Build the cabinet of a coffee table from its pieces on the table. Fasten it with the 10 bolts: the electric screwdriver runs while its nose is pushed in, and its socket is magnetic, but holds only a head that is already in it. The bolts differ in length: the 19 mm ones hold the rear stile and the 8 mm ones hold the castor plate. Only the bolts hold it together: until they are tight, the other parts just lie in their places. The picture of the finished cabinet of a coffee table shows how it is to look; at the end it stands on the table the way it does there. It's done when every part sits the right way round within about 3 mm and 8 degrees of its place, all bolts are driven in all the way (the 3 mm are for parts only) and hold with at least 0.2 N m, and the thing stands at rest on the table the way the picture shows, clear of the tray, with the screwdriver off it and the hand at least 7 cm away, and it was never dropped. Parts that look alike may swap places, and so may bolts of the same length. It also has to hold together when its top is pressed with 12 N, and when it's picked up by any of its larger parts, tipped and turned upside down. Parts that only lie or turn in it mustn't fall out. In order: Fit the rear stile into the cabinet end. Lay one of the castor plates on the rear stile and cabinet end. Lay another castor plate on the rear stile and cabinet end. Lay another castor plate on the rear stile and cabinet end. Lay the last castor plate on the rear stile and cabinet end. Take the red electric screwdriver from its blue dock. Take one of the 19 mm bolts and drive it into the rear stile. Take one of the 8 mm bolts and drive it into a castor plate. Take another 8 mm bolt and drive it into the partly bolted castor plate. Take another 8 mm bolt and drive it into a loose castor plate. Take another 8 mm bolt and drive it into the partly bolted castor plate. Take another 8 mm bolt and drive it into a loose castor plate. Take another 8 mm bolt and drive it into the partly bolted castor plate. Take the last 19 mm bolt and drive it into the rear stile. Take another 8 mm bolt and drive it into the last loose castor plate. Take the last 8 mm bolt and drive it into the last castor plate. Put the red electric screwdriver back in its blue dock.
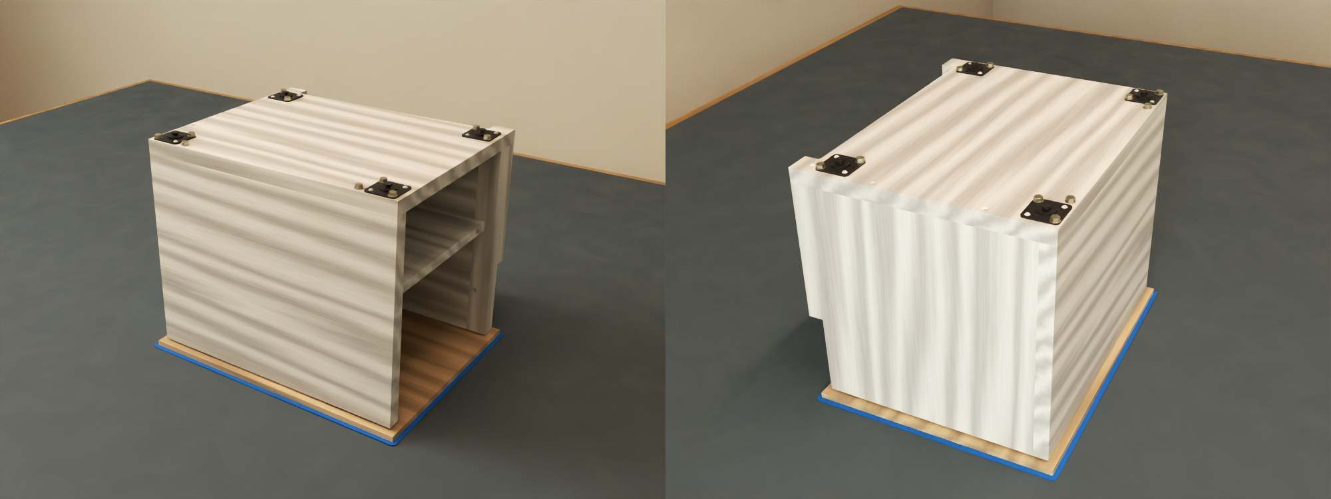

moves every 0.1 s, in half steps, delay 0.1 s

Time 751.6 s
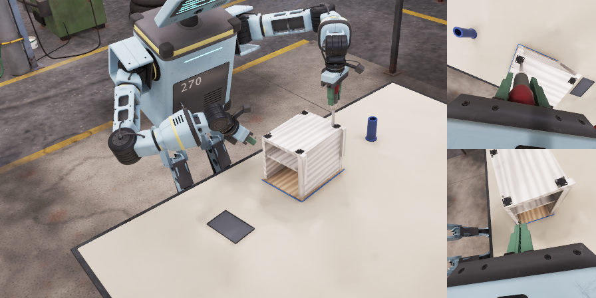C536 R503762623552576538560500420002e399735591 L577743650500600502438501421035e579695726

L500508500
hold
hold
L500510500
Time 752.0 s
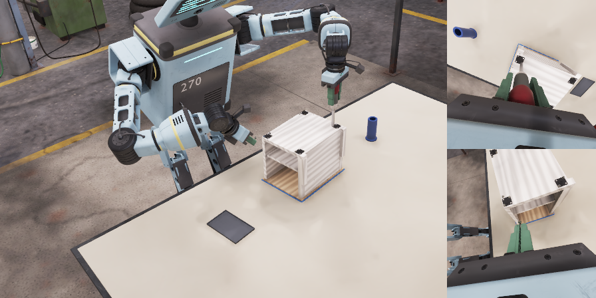C536 R503762623552576538560500420002e399735591 L577743650499600502438501421035e579695726

hold
hold
hold
hold
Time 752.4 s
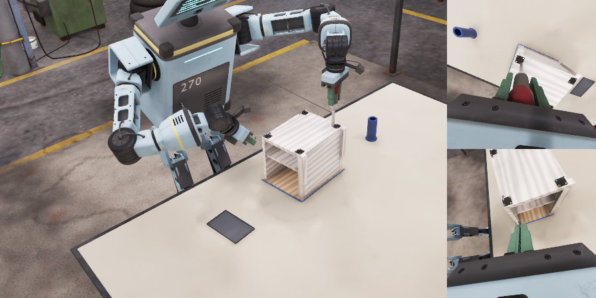C536 R503762623552576538560500420002e399735591 L577744650499600502438501421035e579695726

L500510500
hold
hold
hold
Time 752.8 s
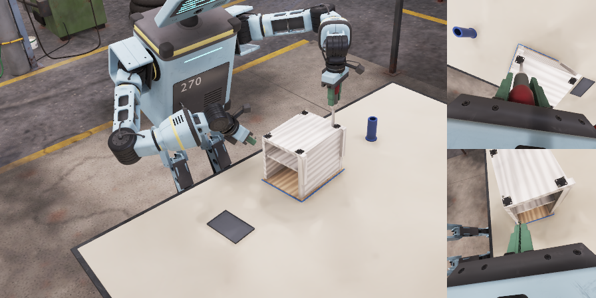C536 R503762623552576538560500420002e399735591 L577744650499600502439501421035e579695726

hold
L500510500
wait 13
L500508500
L500500500
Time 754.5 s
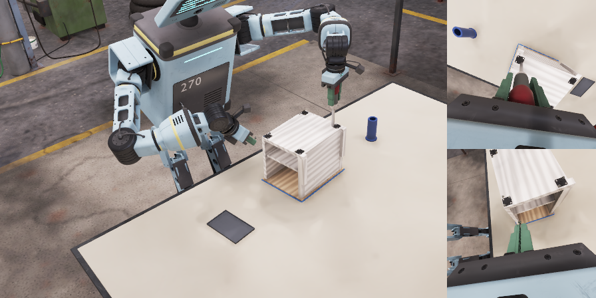C536 R503762623552576538560500420002e399735591 L577744650499600502438501421035e579695726

L500492500
L500484500e497486500
L498470499
L485456497499500502500
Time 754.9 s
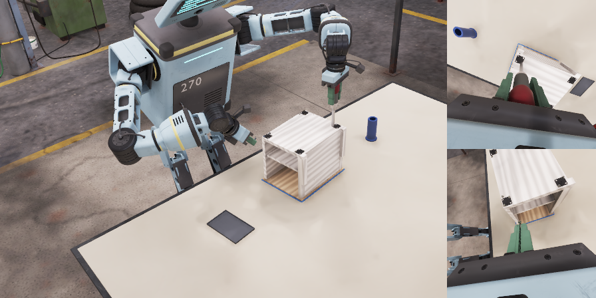C536 R503762623552576538560500420002e399735591 L578742650499600502438501422035e579694726

R499502502 L467458494496498505500
L442466488492498511500
L420478481488496516500
L406490479490496517500
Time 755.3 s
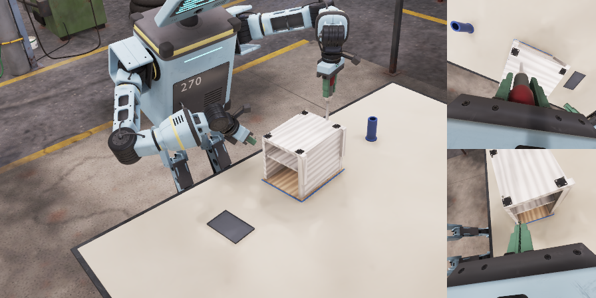C536 R503762623552576538560500420002e399734591 L568733647493600497439493421035e578690725

L400492477489496519500
L400494477488496521500e498502489
L400494477487496518500
L400492477487496518500
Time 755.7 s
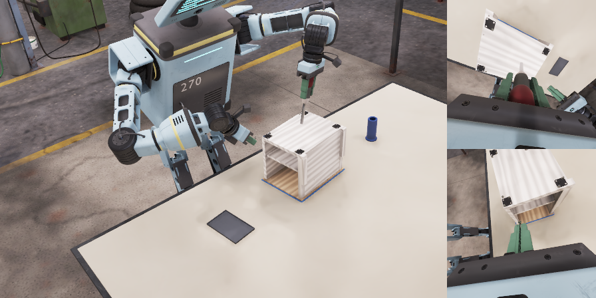C536 R503762623552576538560500420002e399735590 L549732643481598489443480420035e578691723

L402488478488498521500
L406492479489498519500
L414492479489496519500
L429498483491498516500
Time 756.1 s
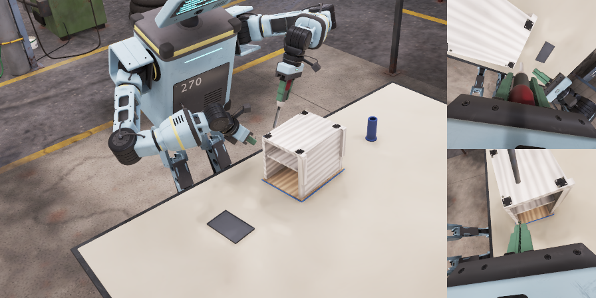C536 R503762623552576538560500420002e400735590 L525730637468592478450464422035e576693717

L446504486495498511500e495502484
L468510489496498505500
L486512495
L497508498499500502500
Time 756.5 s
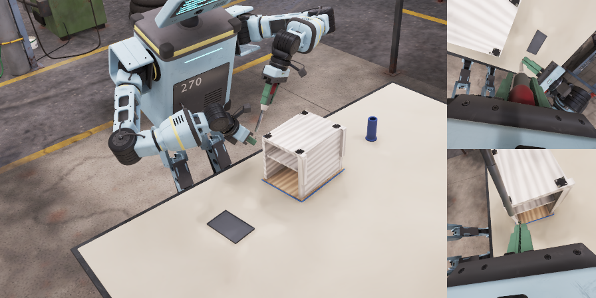C536 R503762623552576538560500420002e400735590 L515731634462589474454458422035e575693714

L500502500
hold
hold
hold
hold
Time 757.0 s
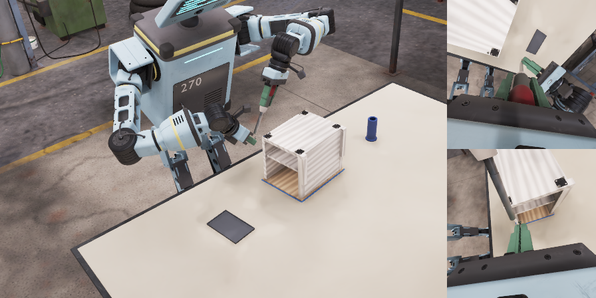C536 R503762623552576538560500420002e400735590 L515732634462589474454457422035e575694714

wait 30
L500500500
L501504496
L503510490
L504510488
L501508491
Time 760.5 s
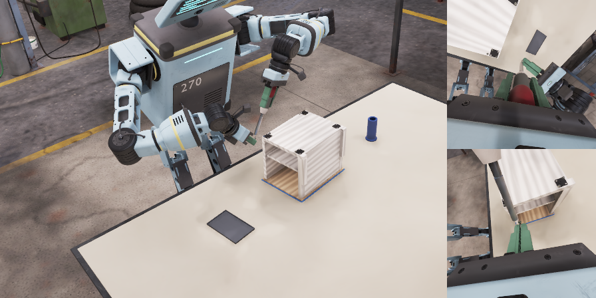C536 R503762623552576538560500420002e400735590 L515733633462589474454457422035e575695714

R500498500 L501504496
L500502497
hold
L501500498
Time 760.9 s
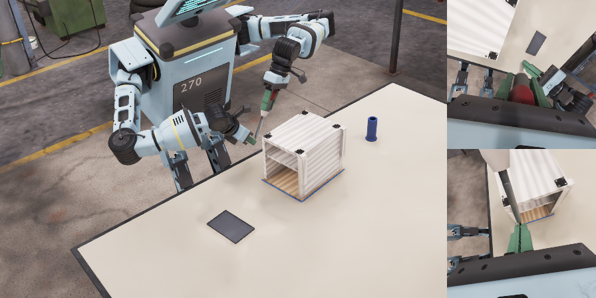C536 R503762623552576538560500420002e400735590 L515735632462588474454457422035e575695713

hold
L502500501
L499500502
L499502502
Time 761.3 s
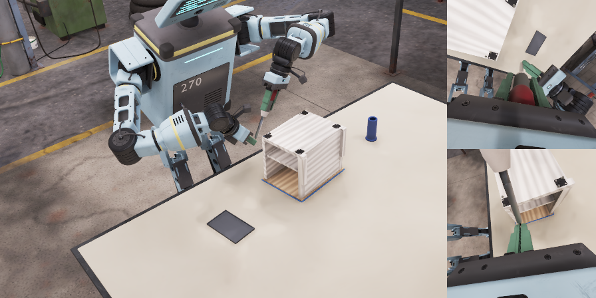C536 R503762623552576538560500420002e400735590 L516735631461588474454457422035e575696713

L496500502
L496500499
hold
L498500496
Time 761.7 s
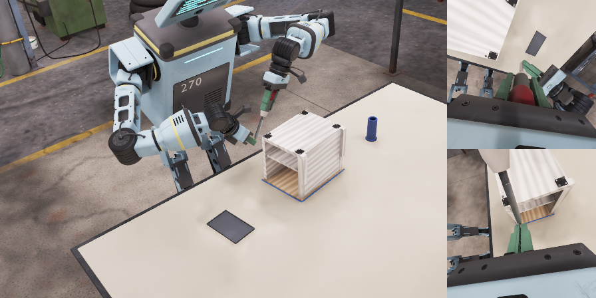C536 R503762623552577538560500420002e400735590 L515735632462589474454457422035e575695712

L499500494
L501500496
L501500498
L502502501
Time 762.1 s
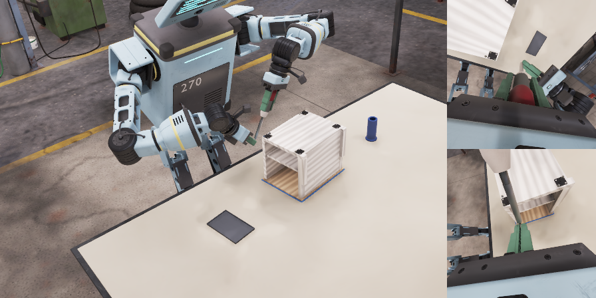C536 R503762623552577538559500420002e399735590 L515735631462589475454458422035e574695712

L500502503
hold
hold
L498500499495508496500
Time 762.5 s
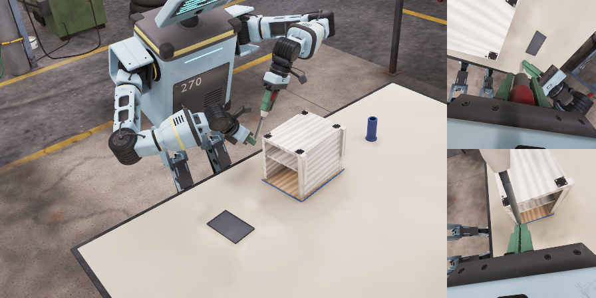C536 R503762623552577538560500420002e400735590 L515735631461588474454457422035e575696713

L498500499481544486500
L498500499466576475500
L498500499460590473500
L500500500460592473500e500512497
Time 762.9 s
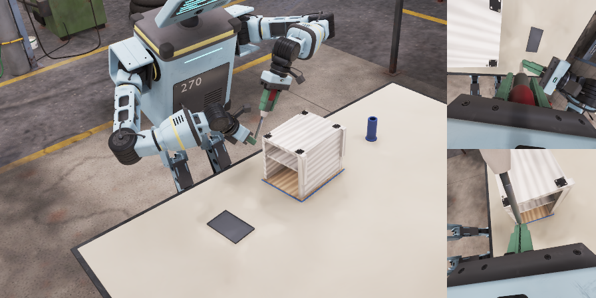C536 R503762623552576538560500420001e400735590 L515735632462589474423454456035e575699712

L499500502458592472500
L499498502468574477500
L500500500498506499500
L500498500528440520500
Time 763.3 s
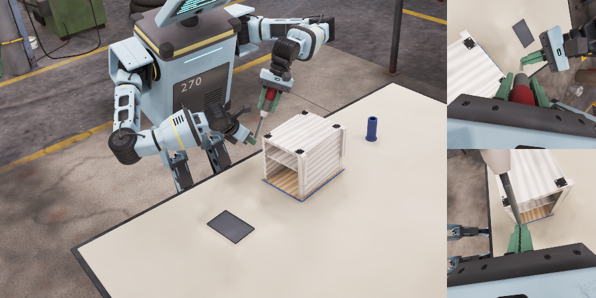C536 R503762623552576538560500420001e400735590 L515735632462588473408465516035e575700712

L500498500540412527500
L500498500542408528500e498478503
L500500503540408527500
L500498503537418524500
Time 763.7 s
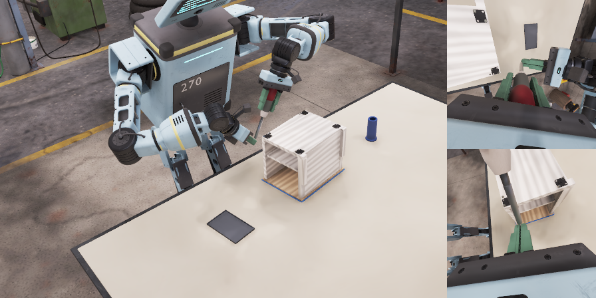C536 R503762623552576538560500420001e399734591 L515735631462588474424453455035e575698712

L502502501524452515500
hold
hold
hold
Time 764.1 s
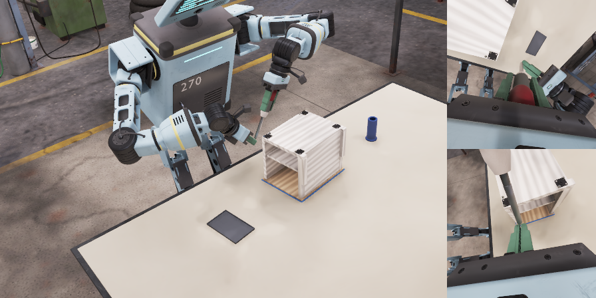C536 R503762623552576538560500420002e400734591 L515735631462589474453457423035e575696712

hold
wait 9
R500500500500500500515
R500500500500500500510 L499498502
L499496502
